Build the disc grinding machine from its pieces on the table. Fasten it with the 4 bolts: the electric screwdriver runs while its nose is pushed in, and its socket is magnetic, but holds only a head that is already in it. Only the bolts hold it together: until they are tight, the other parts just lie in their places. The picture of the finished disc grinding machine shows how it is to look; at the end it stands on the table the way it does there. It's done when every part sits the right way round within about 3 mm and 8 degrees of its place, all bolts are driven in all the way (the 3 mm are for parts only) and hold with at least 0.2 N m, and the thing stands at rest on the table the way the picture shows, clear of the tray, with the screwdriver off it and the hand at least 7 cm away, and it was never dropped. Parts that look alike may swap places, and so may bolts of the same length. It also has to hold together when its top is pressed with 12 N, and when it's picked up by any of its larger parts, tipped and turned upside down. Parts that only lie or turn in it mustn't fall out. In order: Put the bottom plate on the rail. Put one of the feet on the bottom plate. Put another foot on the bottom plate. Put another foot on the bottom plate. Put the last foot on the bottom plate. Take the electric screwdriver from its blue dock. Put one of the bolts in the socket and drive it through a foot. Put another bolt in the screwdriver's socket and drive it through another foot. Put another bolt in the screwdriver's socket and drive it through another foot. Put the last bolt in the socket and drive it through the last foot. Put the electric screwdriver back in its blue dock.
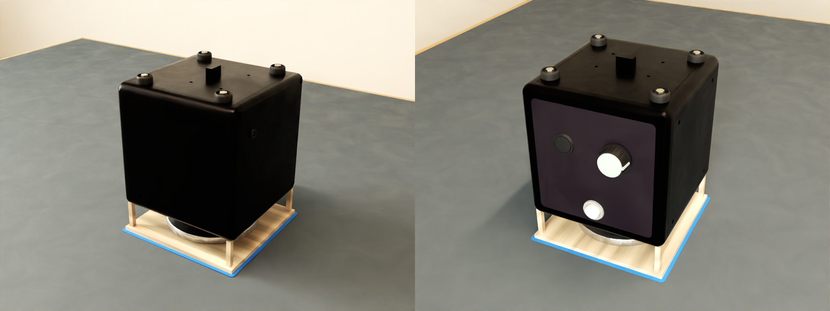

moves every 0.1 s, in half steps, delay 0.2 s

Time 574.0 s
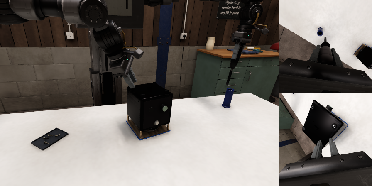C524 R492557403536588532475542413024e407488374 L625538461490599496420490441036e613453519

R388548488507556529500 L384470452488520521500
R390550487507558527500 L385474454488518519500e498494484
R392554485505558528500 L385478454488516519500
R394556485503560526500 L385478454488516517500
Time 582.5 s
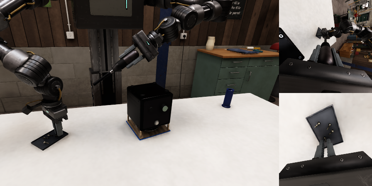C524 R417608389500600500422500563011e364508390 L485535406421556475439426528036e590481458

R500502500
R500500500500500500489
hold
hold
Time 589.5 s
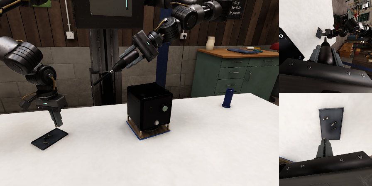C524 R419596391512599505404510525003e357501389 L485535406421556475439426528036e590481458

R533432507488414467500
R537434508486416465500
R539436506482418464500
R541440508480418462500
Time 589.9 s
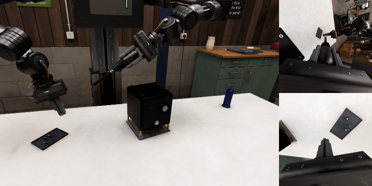C524 R425583392528595511410530468003e350493390 L485535406421556475439426528036e590481458

R543442506476420460500
R543448506472422459500
R545452503469424457500
R545460505465426457500
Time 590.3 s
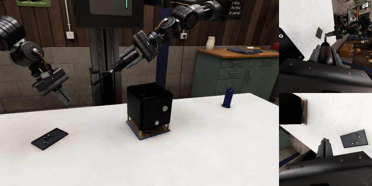C524 R433572394544588517449540424003e346488391 L485535406421556475439426528036e590481458

R544468501461428456500
R540478502459432456500e500502500
R536486502461440458500
R530496503471458469500
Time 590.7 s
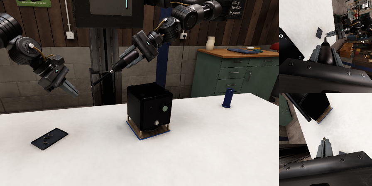C524 R441565394558578523504526404003e345487392 L485535406421556475439426528036e590481458

R521502504482476482500
R512504503
R504502502498496496500
hold
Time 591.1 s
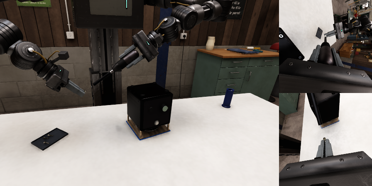C524 R446564395566571526532506405003e345489391 L485535406421556475439426528036e590481458

hold
hold
hold
hold
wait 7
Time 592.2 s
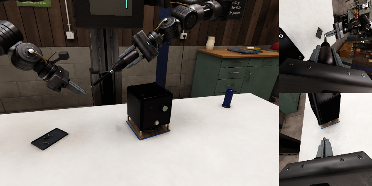C524 R447564395566570527532505406003e346489391 L485535406421556475439426528036e590481458

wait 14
L492504497
L481512494
L471520491
L469522491
L473518493
L486510497
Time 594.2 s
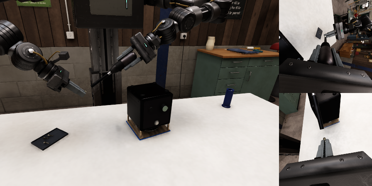C524 R447564395566570527532505406003e346489391 L482537405421556475439426528036e588483456

R500496502 L492508499
L496506500
R500498500 L496504500
L496500498
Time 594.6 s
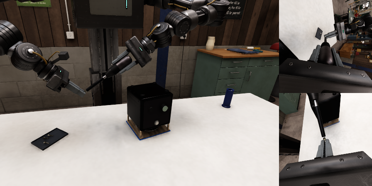C524 R447564395566570527532505406003e346489391 L478540404421556475439426528036e585486454

L494498499
L492494497
L487486495503500492500
L479474492508500479500
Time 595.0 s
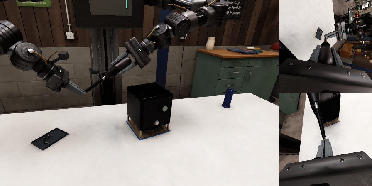C524 R446564394566570527532505406003e346489391 L477541403421556475439426528036e584487453

L473468491511502469500
L468468487511502467500
L468470487511502467500e424408432
L469472489511502467500
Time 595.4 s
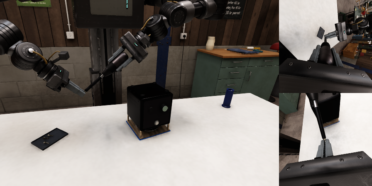C524 R446564394566570526532505405003e346489391 L474537402428566478431433525036e579478445

L477480494518488478500
L488490497527466493500
L498498500535448506500
L502502502537444510500
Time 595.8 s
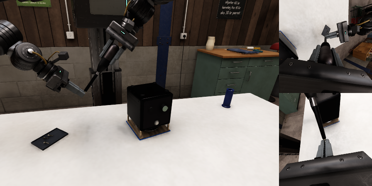C524 R446564394566570526532505406003e346489391 L468532400443581484418446520036e564461434

L502500502537444510500
L500500500537446510500
L496500500537444510500
L496500500537444510500e496508498
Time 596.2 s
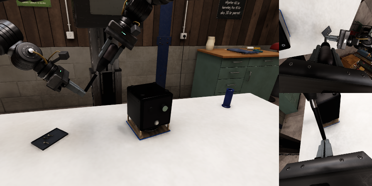C524 R447564395566570527533505406002e346489391 L468532400445582484422442477036e563464433

L498500502537446508500
L500500502535446510500
L500500502537444510500
L500500500535446510500
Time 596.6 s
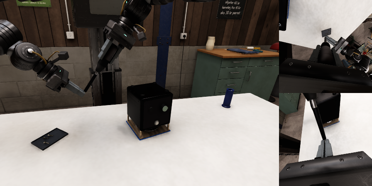C524 R446564394566570527532505406002e346489391 L468532400445582484441449437036e563466433

L498500500527460507500
L498500500
L498500500504494502500
hold
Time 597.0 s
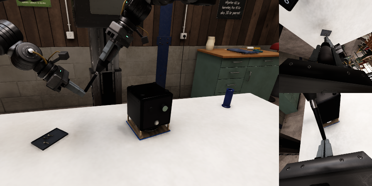C524 R446564394566570526532505406002e346489391 L468532400445582485470464412036e563469433

hold
hold
hold
hold
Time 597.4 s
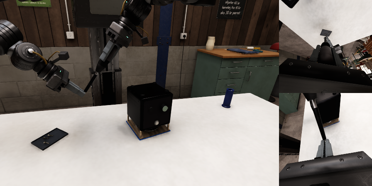C524 R446564394566570527532505406003e346489391 L468532400445582485473466410036e563470433

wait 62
R502498502500500500514
R502500502500500500512
hold
hold
hold
hold
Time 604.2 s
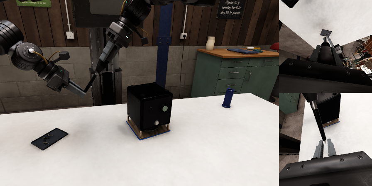C524 R447564395566570526532505406015e346489391 L468532400445582485473466410036e563470433

R498498500 L502494502
R490488497 L510486503
R481480492500502502509 L517474506498504498500
R473478491509512507500 L524460514493518487500
R469484495520524516500 L527448523485536473500
R468494497533542527500 L536444536480550464500
